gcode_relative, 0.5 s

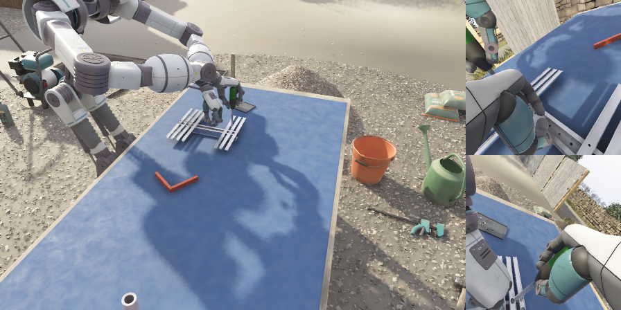R 786 -21 184, 16 11 -98, 56 81 18, 21, tips 21 38 153, 34 78 154, 8 81 154. L 685 -27 46, 1 -20 -98, -86 49 -11, 0, tips 24 -45 133, 27 -72 136, 8 -54 93. Base. Camera 1220 -1434 968, -23 77 -59, 95 30 2

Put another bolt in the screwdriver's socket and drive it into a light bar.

T1 G91 G1 X-0.5 Y0.2 Z-13.1 A0.4 B0.4 C0.0 S6.2
